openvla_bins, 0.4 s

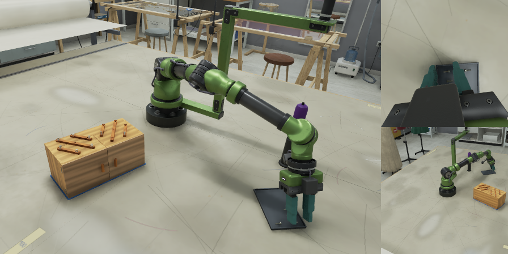R 281 231 741, 3 99 16, -97 6 -22, 35. Camera 1348, 6 -86 -51

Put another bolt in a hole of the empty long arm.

126 130 127 128 122 125 84
